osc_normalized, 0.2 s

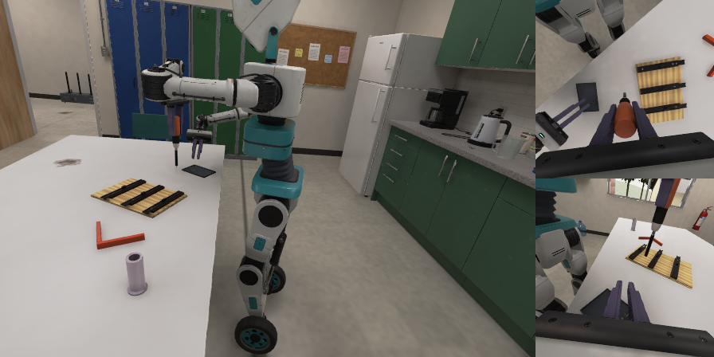R 420 -125 93, -22 85 -48, 97 26 2, 14. L 440 38 251, 1 -1 -100, 24 97 -1, 35. Base. Camera -106 1123 578, 11 -91 -40, -98 -16 11

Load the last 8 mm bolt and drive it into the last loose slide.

[0.044, -0.082, -0.033, -0.271, -0.081, 0.164, 0.79, 0.076, 0.235, -0.040, 0.000, 0.000, 0.000, 0.61, 0.000, 0.000, 0.000]
